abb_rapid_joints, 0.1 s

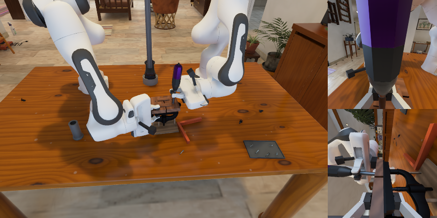R joints 3 41 19 116 79 81 -65, 476 24 134, -40 91 0, 1 0 -100, 34. L joints -10 11 20 153 110 82 17, 441 98 206, 19 -98 2, -98 -19 5, 10. Camera 1118 3 669, -78 6 -63, 7 100 1
T_ROB_R: MoveAbsJ [3.1,40.9,19.3,116.5,79.5,80.7,-64.6], vmax, fine, tool0;
T_ROB_R: g_MoveTo 33.8;
T_ROB_L: MoveAbsJ [-10.0,10.8,20.5,153.1,109.6,82.0,17.4], vmax, fine, tool0;
T_ROB_L: g_MoveTo 10.4;

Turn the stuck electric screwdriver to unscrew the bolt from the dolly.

T_ROB_R: MoveAbsJ [2.9,41.1,19.3,116.3,79.5,81.1,-64.2], vmax, fine, tool0;
T_ROB_R: g_MoveTo 0.0;
T_ROB_L: MoveAbsJ [-8.8,6.9,22.4,158.0,121.9,79.8,15.2], vmax, fine, tool0;
T_ROB_L: g_MoveTo 0.0;
